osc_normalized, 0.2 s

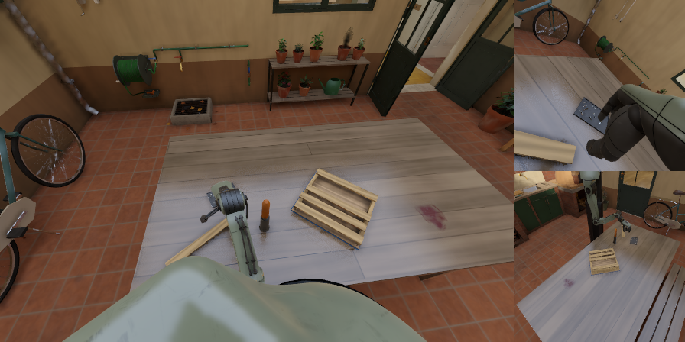R 243 474 121, 6 6 -100, 26 96 7, 29, tips 19 23 149, 19 90 150, 8 52 90, -13 49 79. Base. Head 50 50. Camera 80 59 845, 41 49 -77, 76 -64 0

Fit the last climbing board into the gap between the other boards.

[-0.274, -0.024, -0.054, -0.029, 0.017, 0.109, 0.50, 0.000, 0.000, 0.000, 0.000, 0.000, 0.000, 0.000, 0.000, 0.000, 0.000, 0.000, 0.000, 0.000, 0.000, 0.000, 0.000, 0.000]
